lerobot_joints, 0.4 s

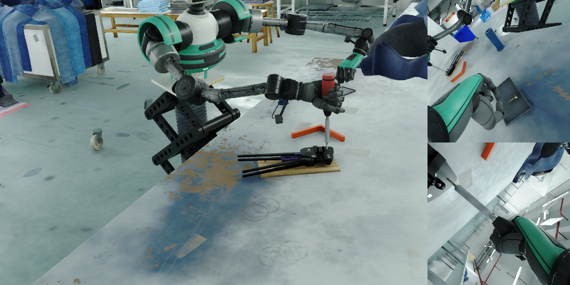R joints 70 14 -28 53 75 -32 -138, 841 -123 198, 100 -3 -9, 1 98 -18, 0, tips 37 65 102, 19 34 73, 5 32 73, -9 28 70, -21 27 69. L joints 82 60 -73 51 118 -100 -114, 507 443 41, -1 -3 -100, 25 97 -3, 2, tips 17 -34 106, 19 -60 108, 6 -43 74, -10 -40 66, -21 -39 60. Torso joints 176. Base. Camera 1503 -1265 720, -67 61 -43, 70 71 -9
{"right_j1.pos": 70.0, "right_j2.pos": 13.8, "right_j3.pos": -28.2, "right_j4.pos": 53.1, "right_j5.pos": 74.8, "right_j6.pos": -32.5, "right_j7.pos": -137.6, "right_grip.pos": 0, "right_thumb_x.pos": 37.0, "right_thumb_y.pos": 65.2, "right_thumb_z.pos": 101.9, "right_index_x.pos": 19.5, "right_index_y.pos": 34.0, "right_index_z.pos": 73.5, "right_middle_x.pos": 5.4, "right_middle_y.pos": 32.5, "right_middle_z.pos": 73.1, "right_ring_x.pos": -8.5, "right_ring_y.pos": 28.0, "right_ring_z.pos": 69.9, "right_little_x.pos": -20.7, "right_little_y.pos": 27.3, "right_little_z.pos": 68.9, "left_j1.pos": 81.8, "left_j2.pos": 59.8, "left_j3.pos": -72.7, "left_j4.pos": 50.6, "left_j5.pos": 117.9, "left_j6.pos": -99.6, "left_j7.pos": -113.8, "left_grip.pos": 2, "left_thumb_x.pos": 17.2, "left_thumb_y.pos": -34.2, "left_thumb_z.pos": 106.5, "left_index_x.pos": 18.5, "left_index_y.pos": -59.6, "left_index_z.pos": 107.5, "left_middle_x.pos": 6.5, "left_middle_y.pos": -43.1, "left_middle_z.pos": 74.2, "left_ring_x.pos": -9.8, "left_ring_y.pos": -40.4, "left_ring_z.pos": 65.9, "left_little_x.pos": -21.3, "left_little_y.pos": -39.3, "left_little_z.pos": 59.8, "t1.pos": 176.3, "forward.pos": 0.0, "left.pos": 0.0, "turn_left.pos": 0.0}

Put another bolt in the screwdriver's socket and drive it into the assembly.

{"right_j1.pos": 69.9, "right_j2.pos": 13.9, "right_j3.pos": -28.7, "right_j4.pos": 53.2, "right_j5.pos": 73.6, "right_j6.pos": -32.0, "right_j7.pos": -136.4, "right_grip.pos": 0, "right_thumb_x.pos": 33.9, "right_thumb_y.pos": 71.5, "right_thumb_z.pos": 98.4, "right_index_x.pos": 21.5, "right_index_y.pos": 44.9, "right_index_z.pos": 53.4, "right_middle_x.pos": 5.3, "right_middle_y.pos": 42.6, "right_middle_z.pos": 55.3, "right_ring_x.pos": -10.5, "right_ring_y.pos": 40.1, "right_ring_z.pos": 50.0, "right_little_x.pos": -22.4, "right_little_y.pos": 40.4, "right_little_z.pos": 47.9, "left_j1.pos": 81.7, "left_j2.pos": 59.9, "left_j3.pos": -72.7, "left_j4.pos": 50.6, "left_j5.pos": 117.9, "left_j6.pos": -99.5, "left_j7.pos": -113.8, "left_grip.pos": 2, "left_thumb_x.pos": 17.1, "left_thumb_y.pos": -34.3, "left_thumb_z.pos": 106.5, "left_index_x.pos": 18.5, "left_index_y.pos": -59.5, "left_index_z.pos": 107.6, "left_middle_x.pos": 6.5, "left_middle_y.pos": -43.2, "left_middle_z.pos": 74.3, "left_ring_x.pos": -9.6, "left_ring_y.pos": -40.5, "left_ring_z.pos": 65.2, "left_little_x.pos": -21.2, "left_little_y.pos": -39.3, "left_little_z.pos": 59.9, "t1.pos": 176.6, "forward.pos": 0.1, "left.pos": -0.1, "turn_left.pos": 0.0}
